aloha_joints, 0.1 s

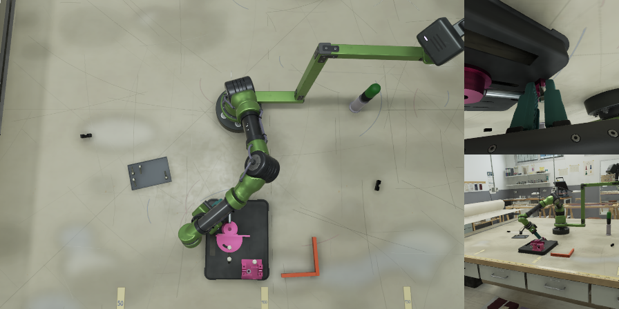R joints -16 58 -54 89 6 120 135, 358 -64 52, -45 40 -80, -71 -70 5, 14. Camera 417 -34 1364, -18 1 -98, 0 100 1
[-0.284, 1.021, -0.944, 1.558, 0.100, 2.090, 2.352, 0.14]

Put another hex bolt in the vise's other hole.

[-0.283, 1.026, -0.943, 1.558, 0.105, 2.086, 2.352, 0.00]
